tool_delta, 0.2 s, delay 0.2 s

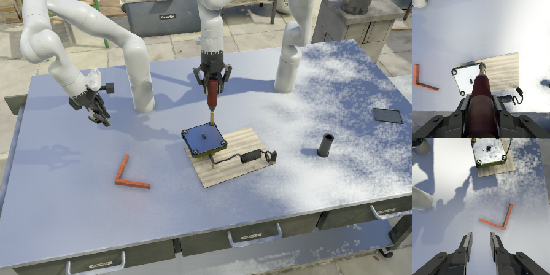R -342 823 838, 34 94 7, 20 1 -98, 31. L 24 785 948, 2 98 -20, 98 1 19, 38. Camera 1064, 0 74 67, 100 0 0

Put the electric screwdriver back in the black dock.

L501501506499501500462
